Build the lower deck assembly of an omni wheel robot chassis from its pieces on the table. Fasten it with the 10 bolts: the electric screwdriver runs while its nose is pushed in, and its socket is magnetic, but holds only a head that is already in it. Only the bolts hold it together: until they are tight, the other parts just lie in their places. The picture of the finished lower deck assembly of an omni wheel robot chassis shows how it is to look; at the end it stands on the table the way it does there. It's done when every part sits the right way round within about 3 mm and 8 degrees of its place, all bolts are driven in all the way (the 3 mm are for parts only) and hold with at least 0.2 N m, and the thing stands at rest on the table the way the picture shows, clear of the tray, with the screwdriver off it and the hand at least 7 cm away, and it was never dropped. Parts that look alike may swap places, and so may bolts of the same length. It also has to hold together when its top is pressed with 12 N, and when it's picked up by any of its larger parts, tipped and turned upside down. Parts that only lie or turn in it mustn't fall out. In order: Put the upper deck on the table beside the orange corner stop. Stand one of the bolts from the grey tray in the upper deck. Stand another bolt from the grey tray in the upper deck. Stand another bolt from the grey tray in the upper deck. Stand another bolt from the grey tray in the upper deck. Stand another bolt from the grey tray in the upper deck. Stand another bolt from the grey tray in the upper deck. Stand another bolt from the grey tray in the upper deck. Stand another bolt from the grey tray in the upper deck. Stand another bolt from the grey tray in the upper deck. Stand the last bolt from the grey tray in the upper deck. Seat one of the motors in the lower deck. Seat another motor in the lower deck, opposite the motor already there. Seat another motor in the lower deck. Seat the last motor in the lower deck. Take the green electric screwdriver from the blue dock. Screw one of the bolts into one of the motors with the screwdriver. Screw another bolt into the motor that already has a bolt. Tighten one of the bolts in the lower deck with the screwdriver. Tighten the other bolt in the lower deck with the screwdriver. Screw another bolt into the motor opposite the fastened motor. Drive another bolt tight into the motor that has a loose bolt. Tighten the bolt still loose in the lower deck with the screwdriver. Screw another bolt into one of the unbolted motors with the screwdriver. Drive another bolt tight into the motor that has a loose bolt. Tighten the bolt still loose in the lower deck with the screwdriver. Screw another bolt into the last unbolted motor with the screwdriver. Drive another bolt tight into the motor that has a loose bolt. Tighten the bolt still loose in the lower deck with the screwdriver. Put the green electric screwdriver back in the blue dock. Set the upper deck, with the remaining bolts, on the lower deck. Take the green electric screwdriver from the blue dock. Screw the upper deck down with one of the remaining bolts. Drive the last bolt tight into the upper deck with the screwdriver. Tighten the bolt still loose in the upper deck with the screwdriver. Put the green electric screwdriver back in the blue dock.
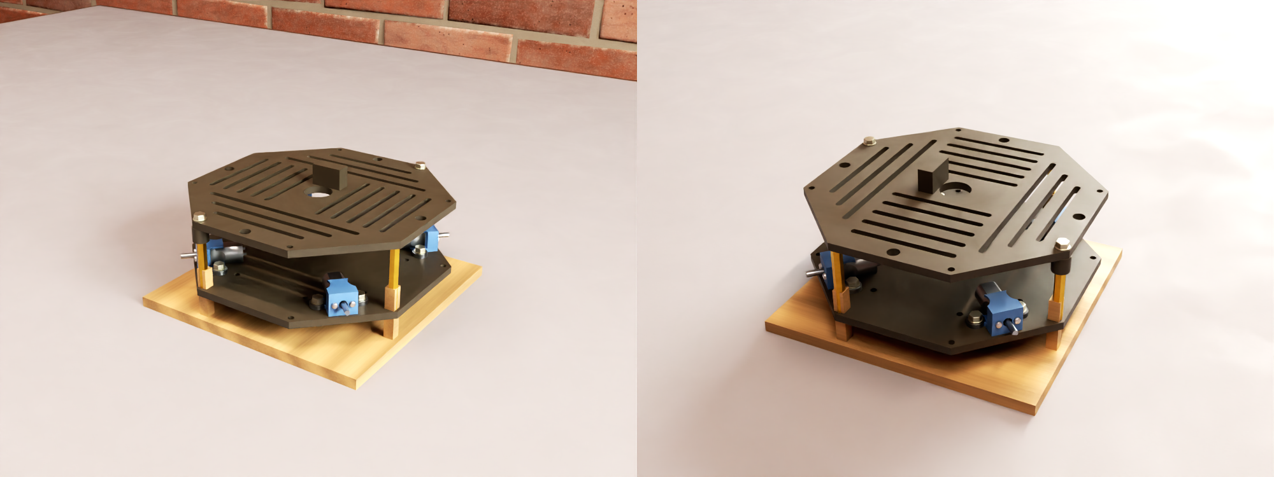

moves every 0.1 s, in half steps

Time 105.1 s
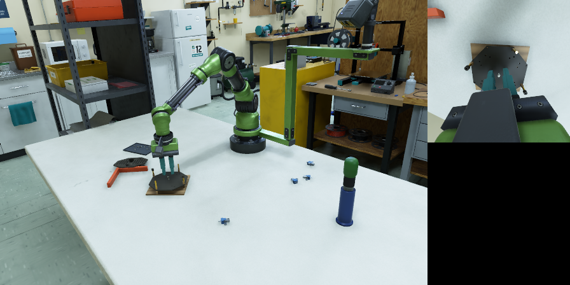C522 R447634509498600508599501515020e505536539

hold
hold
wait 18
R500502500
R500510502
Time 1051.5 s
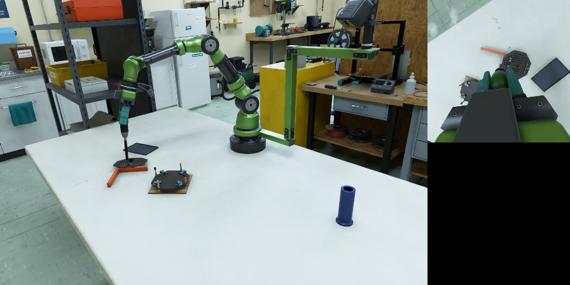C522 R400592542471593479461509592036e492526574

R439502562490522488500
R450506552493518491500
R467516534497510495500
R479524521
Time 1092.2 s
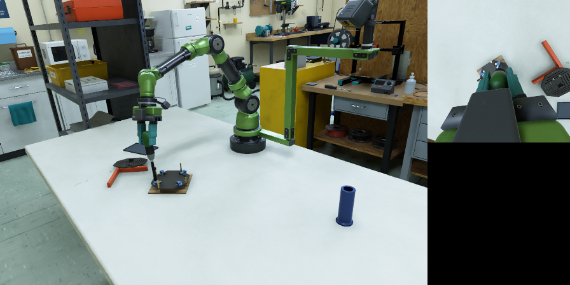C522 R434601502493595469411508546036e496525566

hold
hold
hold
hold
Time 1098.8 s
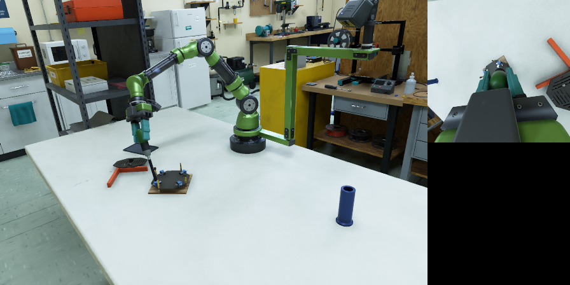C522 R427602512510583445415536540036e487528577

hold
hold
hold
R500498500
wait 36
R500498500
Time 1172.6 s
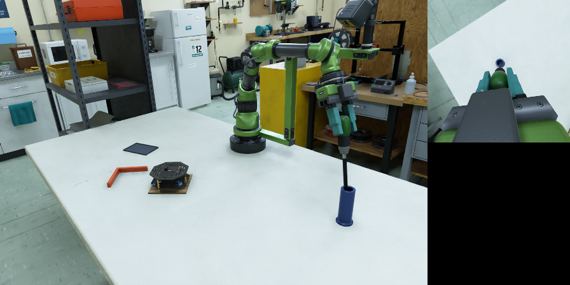C522 R584577447515590459407499465036e533534535

hold
R502494500
hold
R500498500
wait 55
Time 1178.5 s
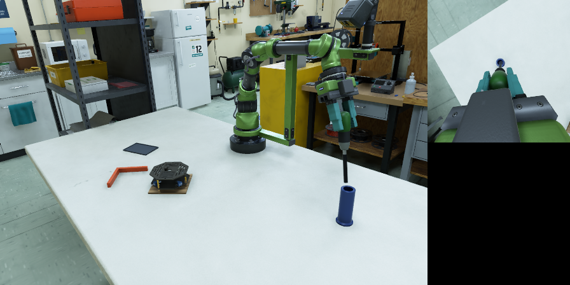C522 R585576447515590459407499464036e534534535

R488498500
R466500499
R440500498502504498500
R416498496504512499500
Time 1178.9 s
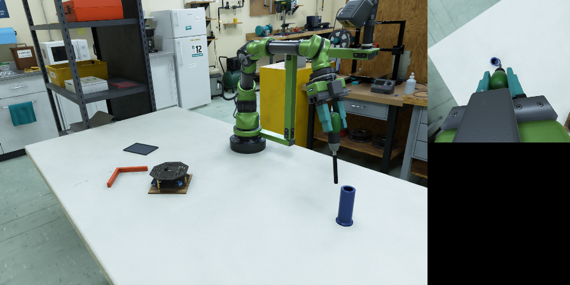C522 R575576447515590459406501467036e530533537

R402498494506518499500
R398500494508522499500
R398500494508524497500
R399502498508524497500
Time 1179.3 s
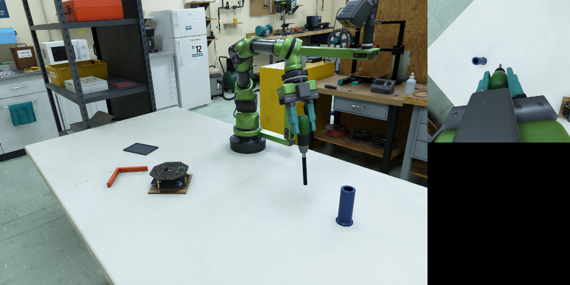C522 R553576446510592462402504483036e522531540

R401502502508524499500
R402502508506522499500
R401502512506522499500
R400504518506524501500
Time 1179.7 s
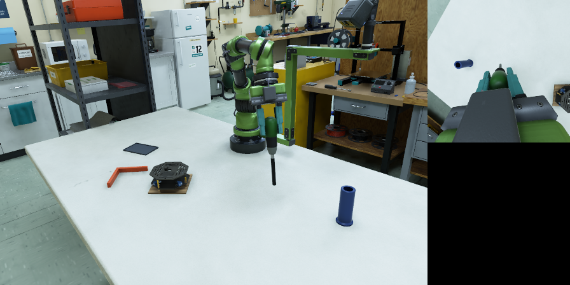C522 R532577448505594466400505500036e516529543

R402504523506524501500
R399502526506524501500
R401502530506524499500
R406502535504524499500
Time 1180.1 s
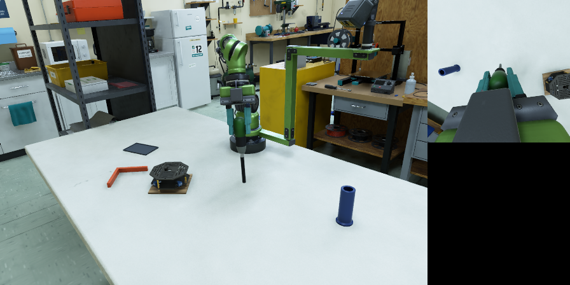C522 R511578454500595469402505518036e511527549

R407504542504524501500
R411502546506524501500
R412502548506524501500
R414502553504526503500
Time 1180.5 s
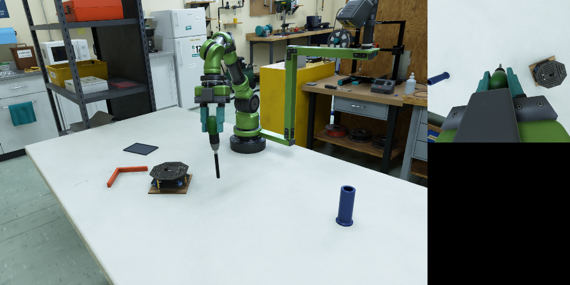C522 R494579463495596473406504533036e508524556

R417504559504526503500
R418504563504524501500
R422504566502524500500
R427504571502524502500
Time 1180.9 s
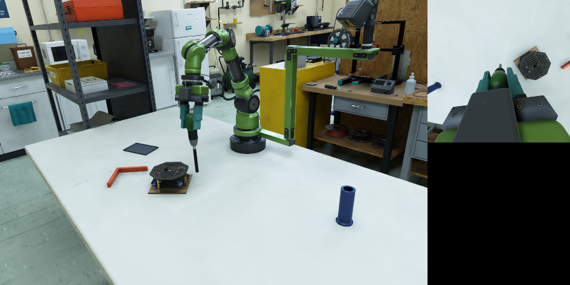C522 R475580479489597476415503553036e508521564

R433502575502524502500
R434502580504524503500
R439504576502520502500
R448510565
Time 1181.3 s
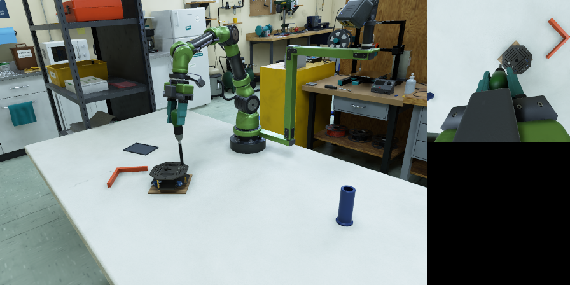C522 R461581495484596479424501565036e511518572

R461516551
R475524531502500500500
R488522514
hold
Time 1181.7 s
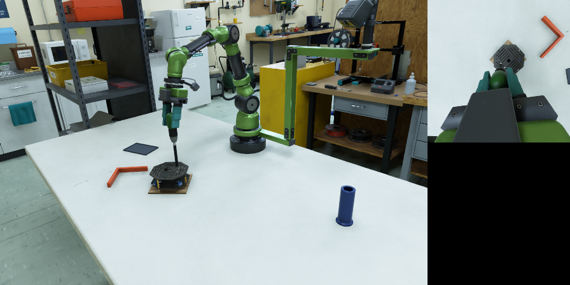C522 R456586501483597480424500565036e512518574

hold
R500498500
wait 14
R500500500
R492510499
R484524500
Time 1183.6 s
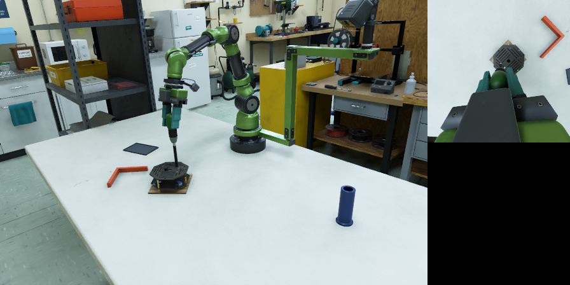C522 R456587501483597480424500565036e511518574

R482528501
R490516501
hold
hold
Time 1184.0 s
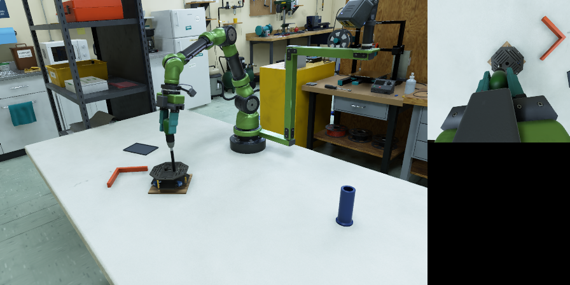C522 R453591501483597480424500565036e509519573

hold
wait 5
R500502500
R500508500
R500510500
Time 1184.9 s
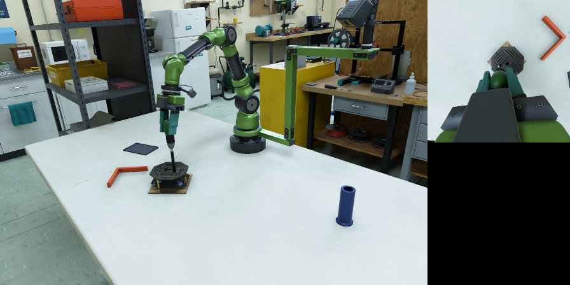C522 R453592501483597480424500565036e509519573

R500506500
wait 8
R500502500
R500496500
R500490500
R500488500
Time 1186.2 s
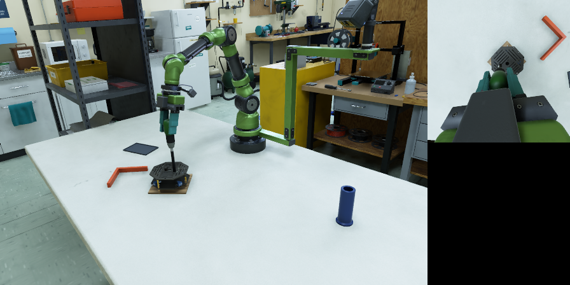C522 R453591501483597480424500565036e509519573

hold
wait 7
R502498500
R510498499
R516500498
